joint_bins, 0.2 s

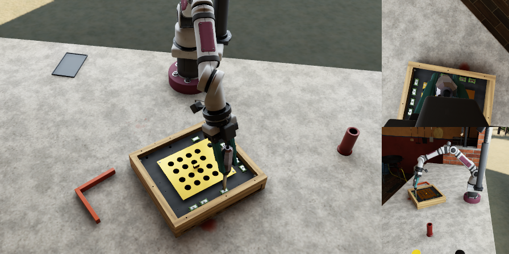R joints -14 41 74 -2 57 -53, 530 178 178, 24 25 -94, 70 -71 -1, 29. Camera 1135 170 966, -67 -10 -73, -15 99 0

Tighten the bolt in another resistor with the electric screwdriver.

128 129 128 128 127 128 0
